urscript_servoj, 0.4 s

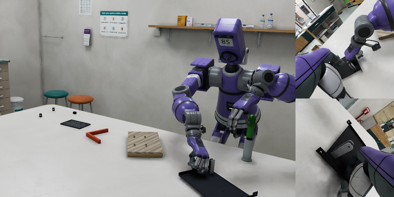R joints 109 1 -79 40 71 -45 -25, 720 55 768, 25 -15 -96, 52 85 0, 11, tips 17 29 107, 17 66 108, 6 43 74, -10 40 66. L joints 114 54 -62 109 74 -77 27, 563 172 952, 0 0 -100, -90 43 0, 96, tips 15 12 123, 21 -106 124, 4 -106 125, -13 -107 122. Torso joints 304. Base. Camera 1768 434 1324, -84 -49 -23, -51 86 4
servoj([1.8997, 0.0172, -1.3739, 0.7058, 1.2337, -0.7907, -0.4373]) # right
rq_move(226) # right
set_thumb([0.017, 0.029, 0.107]) # right
set_index([0.017, 0.066, 0.108]) # right
set_middle([0.006, 0.043, 0.074]) # right
set_ring([-0.010, 0.040, 0.066]) # right
servoj([1.9890, 0.9432, -1.0851, 1.8990, 1.2854, -1.3447, 0.4680]) # left
rq_move(0) # left
set_thumb([0.015, 0.012, 0.123]) # left
set_index([0.021, -0.106, 0.124]) # left
set_middle([0.004, -0.106, 0.125]) # left
set_ring([-0.013, -0.107, 0.122]) # left
set_torso([0.304])
set_base([0.000, 0.000, 0.0000])

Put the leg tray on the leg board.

servoj([1.8908, 0.0044, -1.3686, 0.6741, 1.2393, -0.7770, -0.4620]) # right
rq_move(235) # right
set_thumb([0.017, 0.032, 0.107]) # right
set_index([0.018, 0.063, 0.108]) # right
set_middle([0.006, 0.043, 0.075]) # right
servoj([1.9889, 0.9426, -1.0853, 1.8977, 1.2855, -1.3443, 0.4673]) # left
